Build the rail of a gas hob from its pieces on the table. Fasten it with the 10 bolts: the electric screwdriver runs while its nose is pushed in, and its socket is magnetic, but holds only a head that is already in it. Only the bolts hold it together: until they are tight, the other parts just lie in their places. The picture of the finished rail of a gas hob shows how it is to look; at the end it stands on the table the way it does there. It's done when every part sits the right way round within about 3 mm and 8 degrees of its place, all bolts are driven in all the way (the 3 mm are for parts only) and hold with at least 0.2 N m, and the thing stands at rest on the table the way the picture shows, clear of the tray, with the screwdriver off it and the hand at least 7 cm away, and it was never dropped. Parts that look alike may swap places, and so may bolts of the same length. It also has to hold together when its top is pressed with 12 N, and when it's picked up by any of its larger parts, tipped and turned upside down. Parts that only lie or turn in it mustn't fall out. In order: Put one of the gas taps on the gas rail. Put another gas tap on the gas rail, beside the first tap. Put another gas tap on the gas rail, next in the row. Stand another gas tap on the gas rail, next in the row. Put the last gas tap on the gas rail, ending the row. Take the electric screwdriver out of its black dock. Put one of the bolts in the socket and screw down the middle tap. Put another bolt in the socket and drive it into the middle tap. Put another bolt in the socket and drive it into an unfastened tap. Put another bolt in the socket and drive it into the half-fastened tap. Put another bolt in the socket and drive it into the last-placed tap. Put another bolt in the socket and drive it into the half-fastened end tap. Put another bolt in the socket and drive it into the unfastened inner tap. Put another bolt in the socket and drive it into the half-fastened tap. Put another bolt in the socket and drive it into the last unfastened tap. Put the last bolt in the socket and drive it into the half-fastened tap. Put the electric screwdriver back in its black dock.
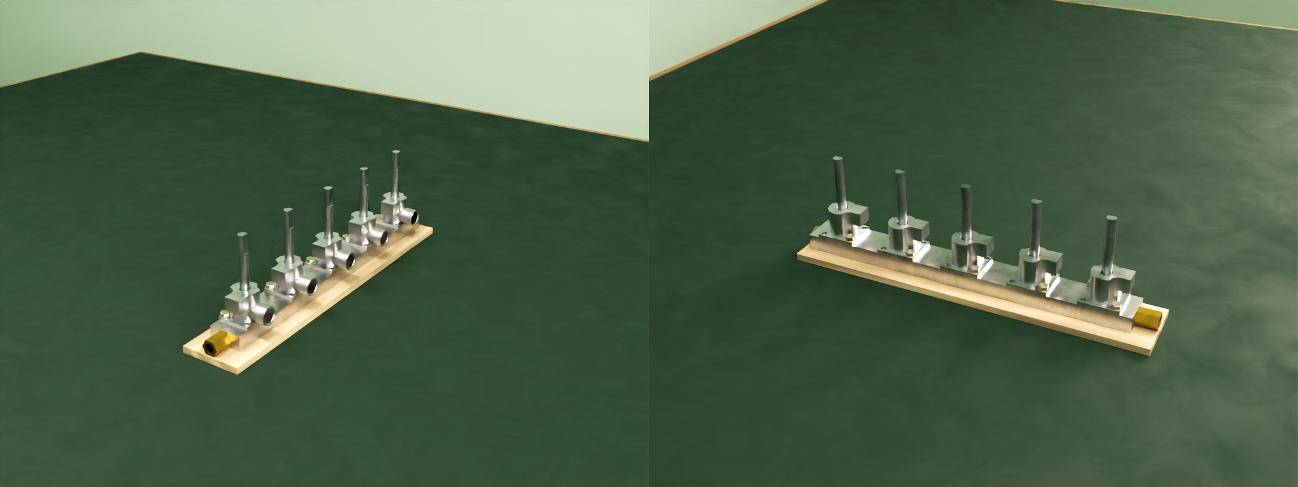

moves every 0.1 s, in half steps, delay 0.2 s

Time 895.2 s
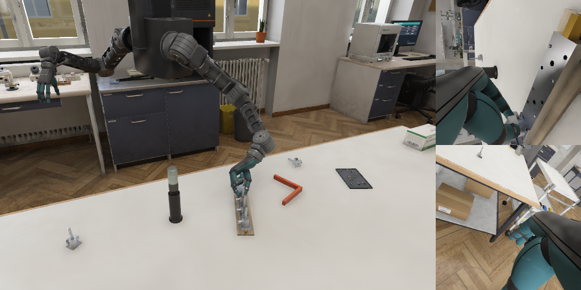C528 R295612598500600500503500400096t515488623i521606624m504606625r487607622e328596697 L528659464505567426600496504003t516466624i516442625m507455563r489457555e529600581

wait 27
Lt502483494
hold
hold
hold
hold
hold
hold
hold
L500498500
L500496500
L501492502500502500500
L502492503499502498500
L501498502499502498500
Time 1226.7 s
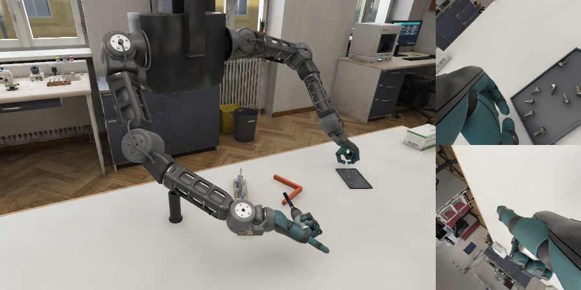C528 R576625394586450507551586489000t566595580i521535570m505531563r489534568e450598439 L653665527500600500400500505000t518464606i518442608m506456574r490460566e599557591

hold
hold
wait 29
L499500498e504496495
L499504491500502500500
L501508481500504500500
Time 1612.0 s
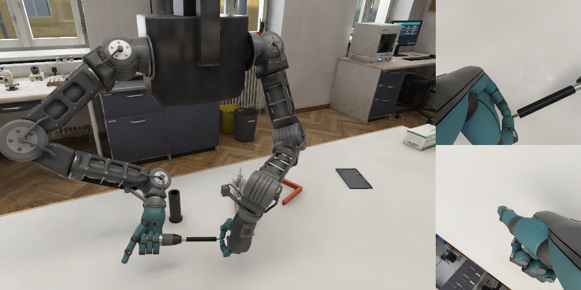C528 R461639376518483403487597480000t565596580i522533565m505531559r488531563e386578407 L511651400458570557497436577000t518460606i519447607m507457569r490459561e570607474

L495498499
Lr500500501
hold
hold
Lm500500501
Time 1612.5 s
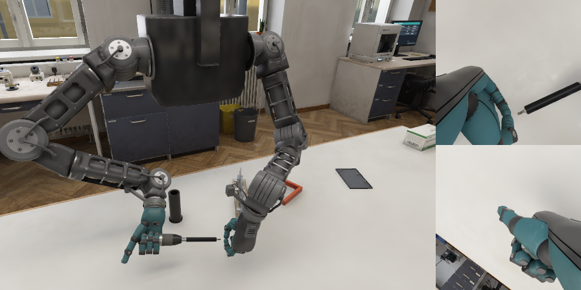C528 R461639376518483403487597480000t565596580i522533565m505531559r488531563e386578407 L511651400458570557497436577000t518460606i519447607m507457570r490459562e570607474

hold
hold
hold
hold
hold
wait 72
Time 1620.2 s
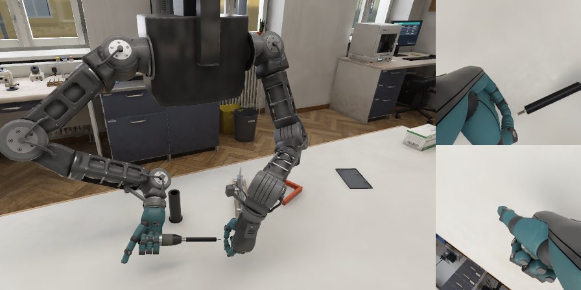C528 R461639376518483403487597480000t565596580i522533565m505531559r488531563e386578407 L512651400458570557497436577000t518460606i519447607m507457571r490459563e570607474

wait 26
R501498502503500498500 L503500501498502501500
R509494508506504494500 L507498505497508502500t500501500i500499500m500499501r500500501
R519490517512508489500 L514496513494516506500t500503500i500496500m500500502r500500502
R531482530521512481500 L528490521487528510500t499504501i499494501r500501503
R539472540529516474500 L539486528482540513500m499500502
R545468546534520471500 L545484534481546515500m499500502r500500501
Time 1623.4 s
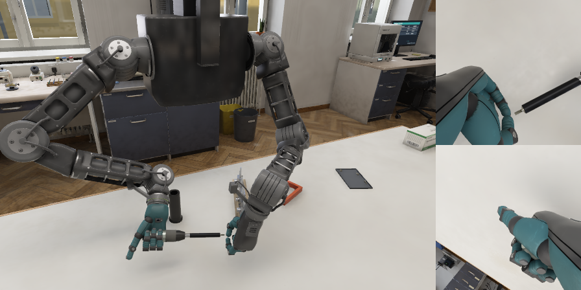C528 R464638379512490401494599489000t565596580i522533565m505531559r488531563e388579407 L515650402462572558509440580000t518463606i519444608m507457572r490460565e574607477

R546470547536522470500 L546482536479548516500t500501500i500499500
R546472547535524473500 L546480536479550516500m500500501
R545472546535526473500 L547480533479550516500
R546470543535526473500 L546482536479550516500
R543470542536526475500 L545482538478550517500
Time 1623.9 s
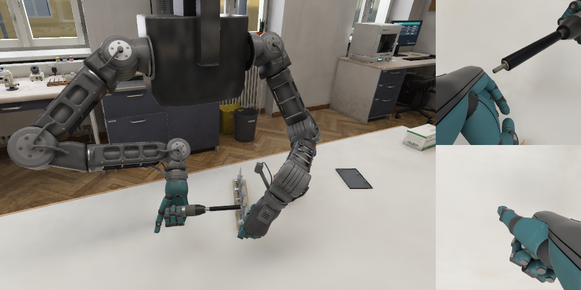C528 R476631392492521402520596519000t565596580i522533565m505531559r488531563e394585406 L528645412477579557552460575001t517465606i518441608m506457574r490460566e586605485

R543474542537526476500 L546482540479550516500
R542474540537526476500 L548482539479550516500
R542472536537528476500 L550482538479550516500
R541472534538528478500 L549482536479548516500
R542472536537528481500 L544482537481546515500
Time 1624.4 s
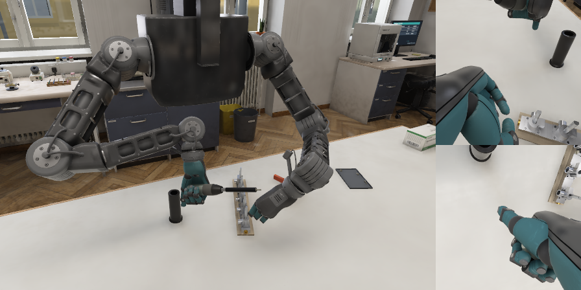C528 R488624405477558422550576541000t565596580i522533565m505531559r488531563e404592406 L542640423490588547589486544001t517465606i518441608m506457574r490460566e595601493

R543474535538528482500 L540482533482544513500
R542474533538528482500e539522508 L529488522487534510500
R540472533538528482500e531508498 L520494514492520507500
R537472532539528484500e526494485 L510498506
R538476534540528486500e520490482 L503498501498502501500
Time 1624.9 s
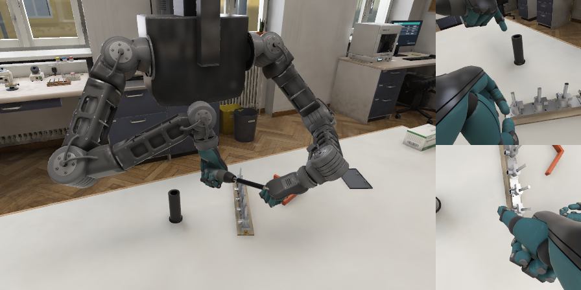C528 R498619414472583451571552548000t565596580i522533565m505531559r488531563e415598408 L550637429494593537598499518001t517465606i518441608m506457574r490460566e601598497

R540476533539526487500
R541476534539526487500
R539478535541528488500
R538478534542528489500
R536480530542526492500
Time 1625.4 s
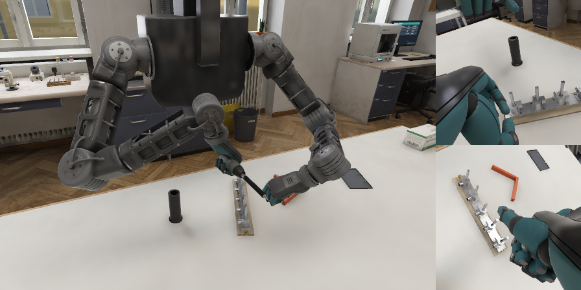C528 R509613426476597497588523541000t564596580i522533565m505531559r488531563e421600408 L551637429494593537599500517001t517465606i518441608m506457574r490460566e601598498

R536482530542524492500
R534482531542524492500
R532480532542526492500
R535482533543526494500
R536482535543524494500
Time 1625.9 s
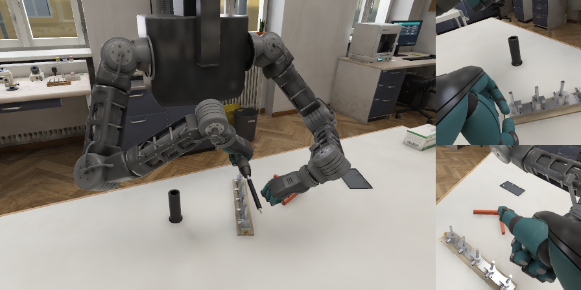C528 R518608435485592536596506526000t564596580i522533565m505531559r488531563e425607417 L551637429494593537599500517001t517465606i518441608m506457574r490460566e601598498

R536482535543522494500
R532482532544522496500
R531482530544522496500
R532484532545520495500
R533486534545518495500
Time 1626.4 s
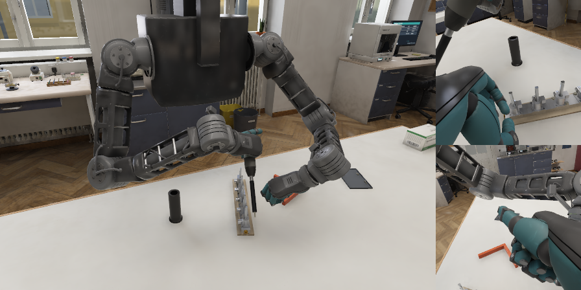C528 R529602447502566575600494503000t564596580i522533565m505531559r488531563e427613429 L551637429494593537599500517001t517465606i518441608m506457574r490460566e601598498

R533488534545518497500
R533486534545518497500e495510547
R532486535546518496500
R530488536546518496500e490508547
R529490539544516496500e485506539
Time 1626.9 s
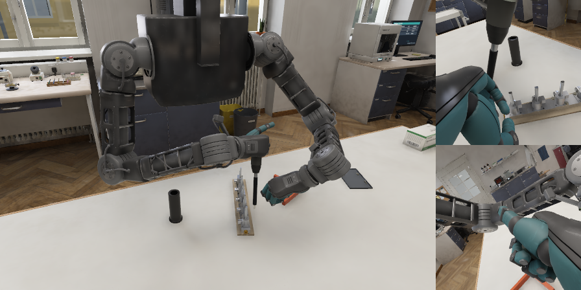C528 R538597457517527595598494484000t564596580i522533565m505531559r488531563e427618444 L551637429494593537599500517001t517465606i518441608m506457574r490460566e601598498

R521500532537514497500e482504536
R510512525530512496500e481502534
R498530517520506498500
R492538509
R494532501500502500500
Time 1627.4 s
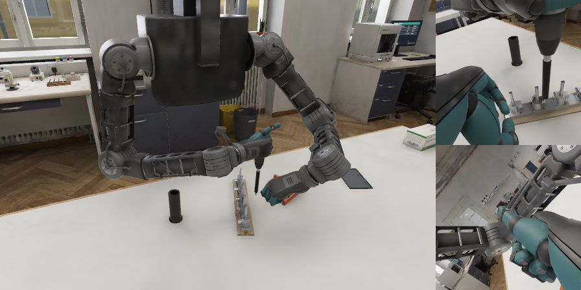C528 R542599464527500596596498473000t564596580i522533565m505531559r488531563e423619454 L551637429494593537599500517001t517465606i518441608m506457574r490460566e601598498

R497522499
R499510498
hold
hold
hold
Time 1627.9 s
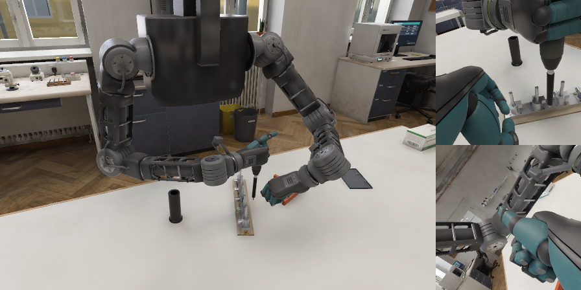C528 R541604464528499596596498472000t564596580i522533565m505531559r488531563e421619456 L551637429494593537599500517001t517465606i518441608m506457574r490460566e601598498

hold
R501500502498500501500
hold
R500498500
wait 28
L511504496500496500500
L525508490500490500500
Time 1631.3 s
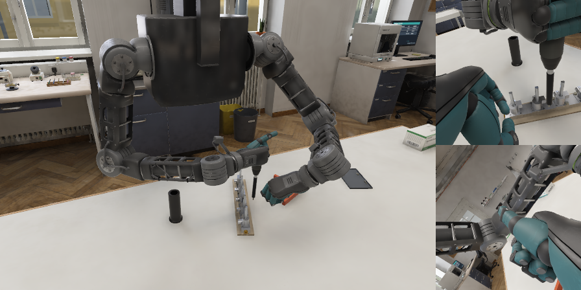C528 R541604464528500596596498472000t564596580i522533565m505531559r488531563e421619456 L551637429494593537599500517001t517465606i518441608m506457574r490460566e601598498

L540514486500478500500
L553520483500466500500
L557524490500456500500
L550528503500450500500
L535530517500448500500
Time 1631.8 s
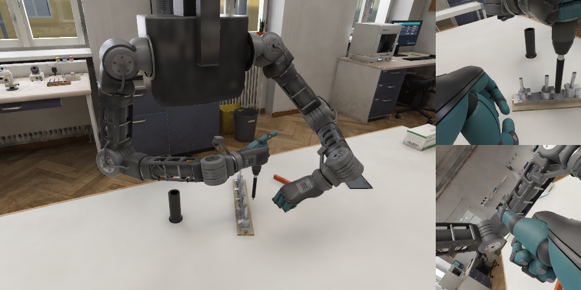C528 R541604464528500596596498472000t564596580i522533565m505531559r488531563e421619456 L563642426483593534589500545001t517465606i518441608m506457574r490460566e603597504

L519530528500448500500
L504530539500446500500
L496528549500446500500
L483526558499446498500
L474526566499446498500
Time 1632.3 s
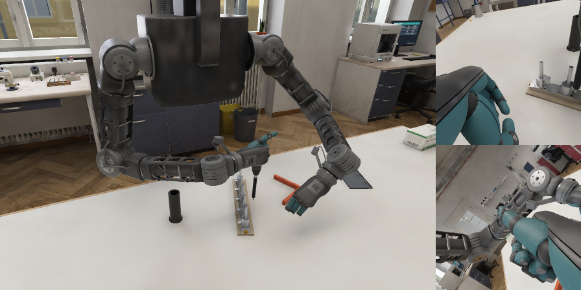C528 R541604464528500596596498472000t564596580i522533565m505531559r488531563e421619456 L565649433470593524561499579001t517465606i518441608m506457574r490460566e604594528

L460526574500450500500
L449526580500454500500e468462601
L443522577498462501500
L444518571498468501500
L455512554500478500500
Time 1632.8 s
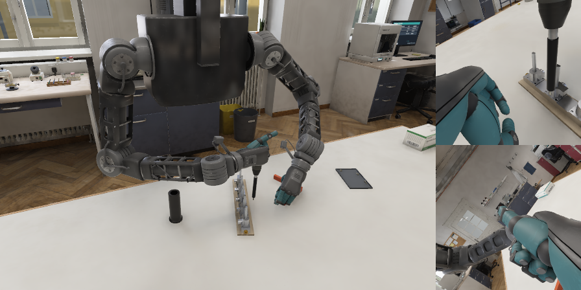C528 R541604464528500596596498472000t564596580i522533565m505531559r488531563e421618456 L554656452464593508521500598001t517465606i518441608m506457574r490460566e598584555

L467508535500488500500
L484504516500494500500
hold
hold
hold
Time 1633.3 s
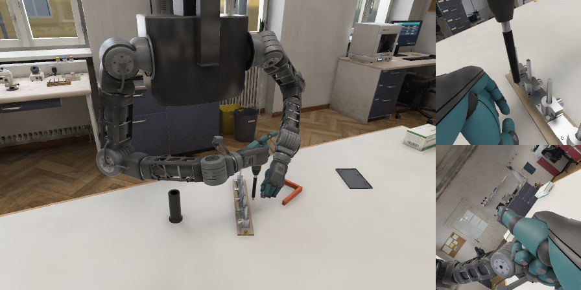C528 R541604464528500596596498472000t564596580i522533565m505531559r488531563e421618456 L547658461463593503509500600001t517465606i518441608m506457574r490460566e589583565

hold
hold
hold
hold
hold
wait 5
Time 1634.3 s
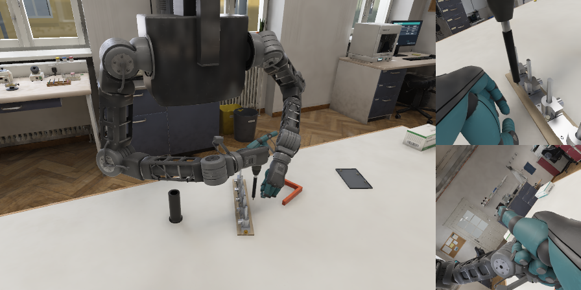C528 R541604464528500596596498472000t564596580i522533565m505531559r488531563e421618456 L547658461463593504510500600001t517465606i518441608m506457574r490460566e589583565

hold
hold
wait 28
R497500499
R492500502
R485504502497498499500
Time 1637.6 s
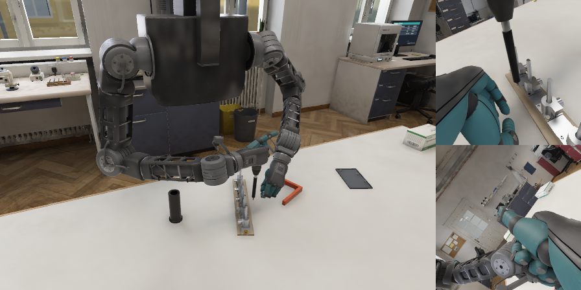C528 R541604464528500596596498472000t564596580i522533565m505531559r488531563e421618456 L547658461463593504510500600001t517465606i518441608m506457574r490460566e589583565

R480508502
R479512500
R481512499499500498500
R487510498
R495508496
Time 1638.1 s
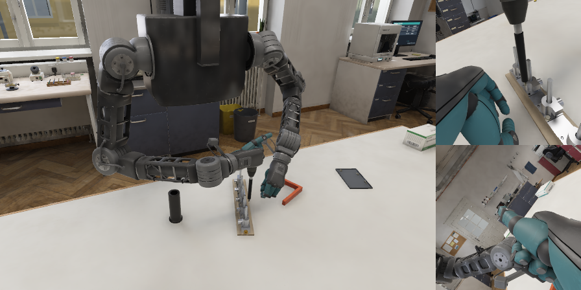C528 R536606464527500596596497473000t564596580i522533565m505531559r488531563e417617457 L547658461463593504510500600001t517465606i518441608m506457574r490460566e589583565

R497508495499500498500
R497510495501500497500
R495512496
R496510498
R497508499500500500500
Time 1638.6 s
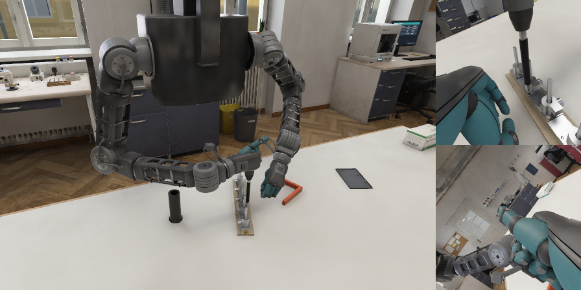C528 R535609463527499596596496473000t564596580i522533565m505531559r488531563e416617458 L547658461463593504510500600001t517465606i518441608m506457574r490460566e589583565

R497510499
R497508499
R496506498
R496506498
R498506497
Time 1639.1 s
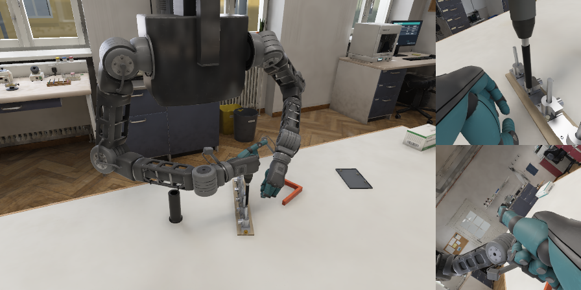C528 R534611463527498596596496473000t564596580i522533565m505531559r488531563e415617458 L547658461463593504510500600001t517465606i518441608m506457574r490460566e589583565

R499506498
R499508498
R500510500
R500510500
R500508500
hold
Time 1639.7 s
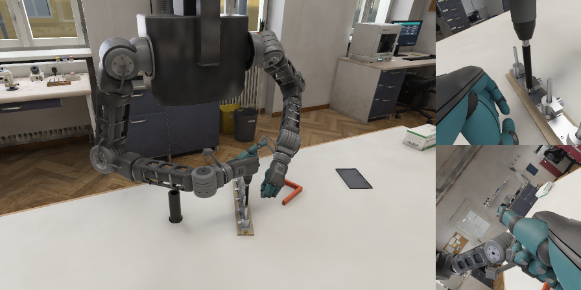C528 R534613463527499596596495473000t564596580i522533565m505531559r488531563e415617459 L547658461463593504510500600001t517465606i518441608m506457574r490460566e589583565

hold
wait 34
R501500502
R505502504498500504500
R507504508496500505500
R507506508493500504500
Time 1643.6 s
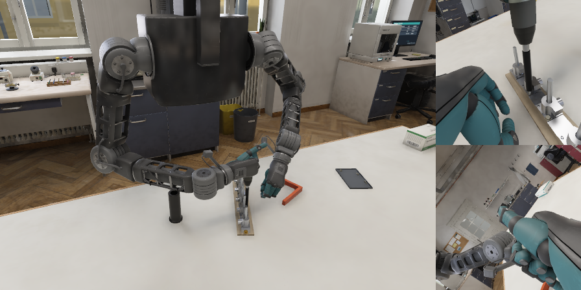C528 R534613463527499596596496473000t564596580i522533565m505531559r488531563e416617459 L547658461463593504510500600001t517465606i518441608m506457574r490460566e589583565

R505506504
R502508499
R499508498
R500508500
R500508500
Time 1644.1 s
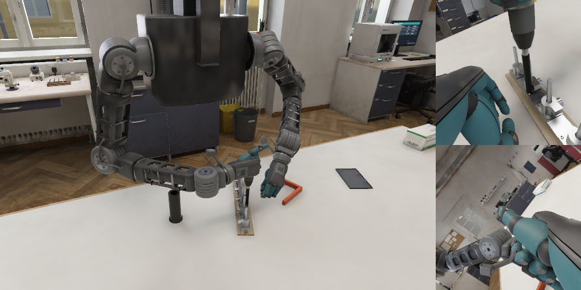C528 R535615464527502596596497473000t564596580i522533565m505531559r488531563e416617458 L547658461463593504510500600001t517465606i518441608m506457574r490460566e589583565

R500508500
R499508498
hold
hold
R497508499
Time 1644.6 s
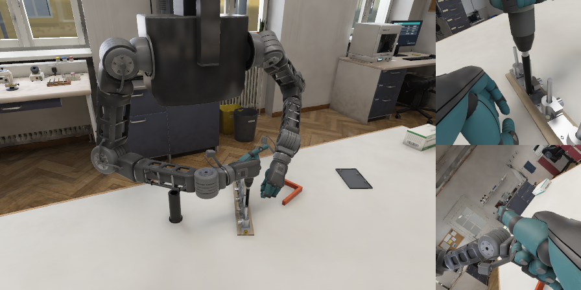C528 R536616464527502596596497473000t564596580i522533565m505531559r489531563e416617458 L547658461463593504510500600001t517465606i518441608m506457574r490460566e589583565

hold
hold
hold
R499508498
hold
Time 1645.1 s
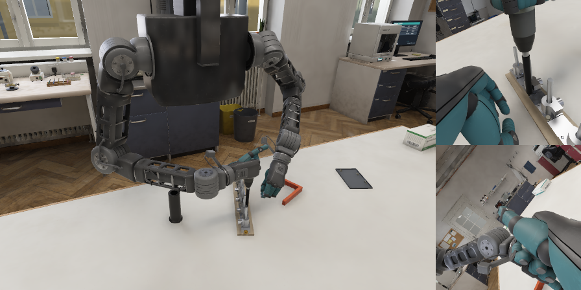C528 R535616464527503596596496473000t564596580i522533565m505531559r489531563e416617458 L547658461463593504510500600001t517465606i518441608m506457574r490460566e589583565

hold
hold
hold
R498508501
hold
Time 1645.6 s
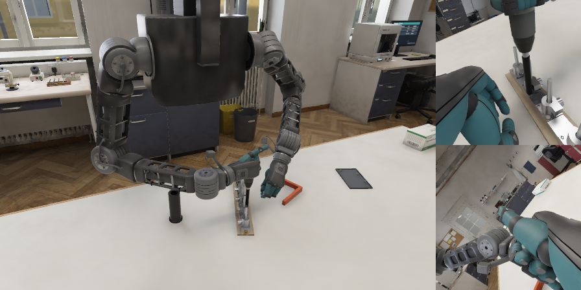C528 R535616464527503596596497473000t564596580i522533565m505531559r489531563e416617458 L547658461463593504510500600001t517465606i518441608m506457574r490460566e589583565

hold
hold
hold
hold
hold
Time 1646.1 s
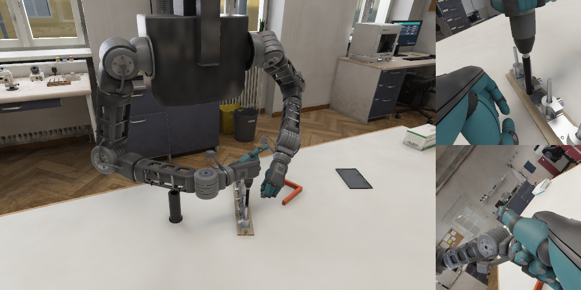C528 R535617464527503596596496473000t564596580i522533565m505531559r489531563e416617458 L547658461463593504510500600001t517465606i518441608m506457574r490460566e589583565

R499508498
hold
hold
hold
hold
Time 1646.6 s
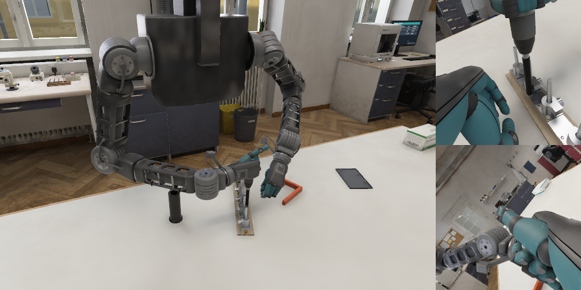C528 R536617464527503596596496473000t564596580i522533565m505531559r489531563e416617458 L547658461463593504510500600001t517465606i518441608m506457574r490460566e589583565

R499508498
hold
hold
hold
hold
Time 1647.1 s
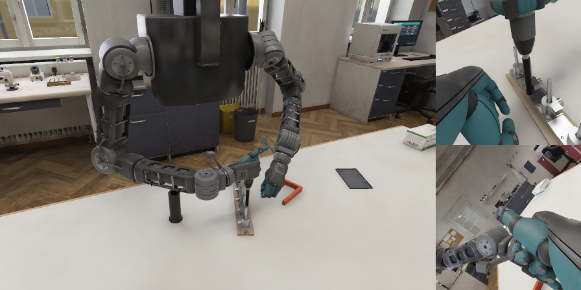C528 R536617464527503596596497473000t564596580i522533565m505531559r489531563e416617458 L547658461463593504510500600001t517465606i518441608m506457574r490460566e589583565

hold
Rr500503495
hold
hold
hold
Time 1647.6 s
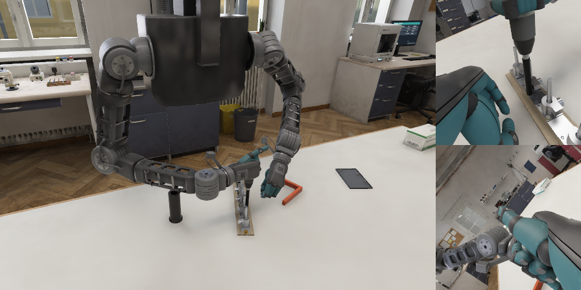C528 R536617464527503596596497473000t564596580i522533565m505530559r489531563e416617458 L547658461463593504510500600001t517465606i518441608m506457574r490460566e589583565

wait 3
R499504498
R499500498
R499496498501498502500
R498494497
R498492497502496499500
R497490499500496500500
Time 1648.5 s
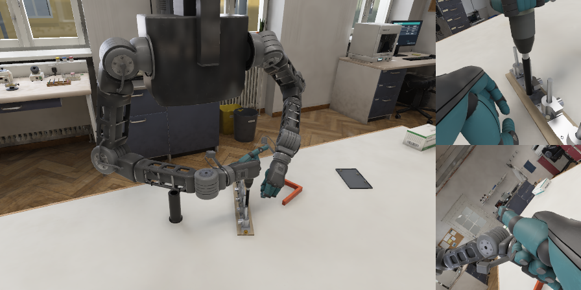C528 R536617464526503596597497474000t564596580i522533565m505530559r489531563e416617458 L547658461463593504510500600001t517465606i518441608m506457574r490460566e589583565

R500490500498496501500
R498496501
hold
hold
R500498500
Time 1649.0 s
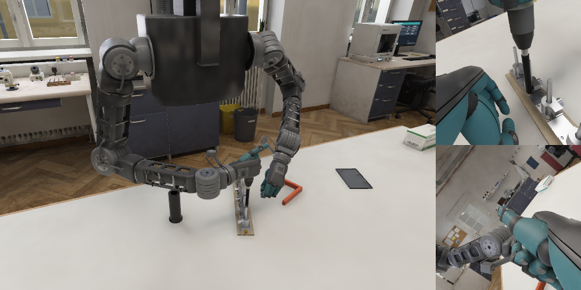C528 R535615464523502597597497477000t564596580i522533565m505530559r489531563e417617456 L547658461463593504510500600001t517465606i518441608m506457574r490460566e589583565

hold
hold
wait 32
R500492500 L510498506502498499500
R502484499 L527496515501496497500
R504470500500502500500 L554492526500494496500
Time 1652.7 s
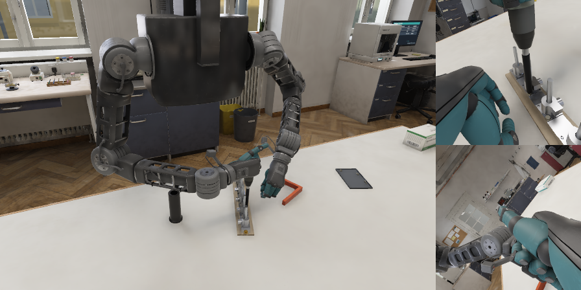C528 R535614464523502597597497477000t564596580i522533565m505530559r489531563e417617456 L548657462463593504509499600001t517465606i518441608m506457574r490460566e589582565

R510454501500504500500 L578488538500492493500e532428523
R517438502497506499500 L589488546502490492500
R521430497496504500500 L590492547502488492500e517424525
R522444485488504500500 L586496541502488492500e457472546
R517468474483506498500 L581498536502490492500e406518557
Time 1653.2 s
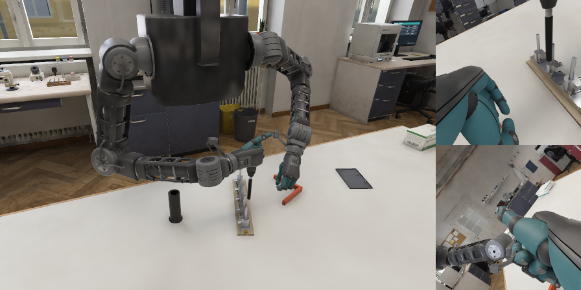C528 R539600463527504596596496473000t564596580i522533565m505530559r489531563e419618454 L570655472469595502500498600001t517465606i518441608m506457574r490460566e596564571

R510490462474508499500 L578500538502490492500e398532547
R508508447462510499500 L587500542502490492500e417528532
R507522436452510497500 L600498541501488490500e426532520
R503534434451510498500 L597498541501488490500e428542507
R496540438449510499500 L592502544501488490500e432552493
